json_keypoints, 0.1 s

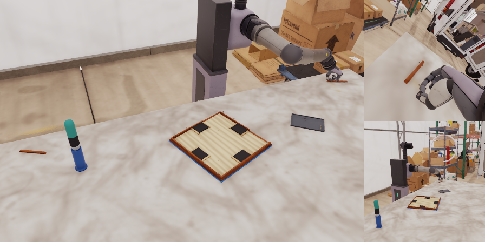R 453 -368 25, 4 13 -99, 94 -33 -1, 0, tips 15 34 90, 16 45 91, 5 37 57, -8 35 51. Base. Camera -830 -1492 914, 27 74 -61, 94 -35 0
{"arm": {"points": [448.7, -382.6, 144.4, 443.9, -364.2, 25.5, 462.7, -370.9, 25.4], "thumb": [15.1, 33.9, 90.0], "index": [15.7, 45.0, 91.2], "middle": [5.5, 37.3, 56.8], "ring": [-8.2, 35.1, 50.8]}, "base": [0.0, 0.0, 0.000]}

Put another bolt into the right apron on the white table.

{"arm": {"points": [447.2, -382.5, 145.1, 442.8, -364.1, 26.2, 461.8, -370.9, 26.1], "thumb": [15.1, 35.9, 88.9], "index": [15.7, 43.2, 90.3], "middle": [5.5, 37.4, 56.7], "ring": [-8.2, 35.1, 50.5]}, "base": [22.6, 0.0, 0.000]}
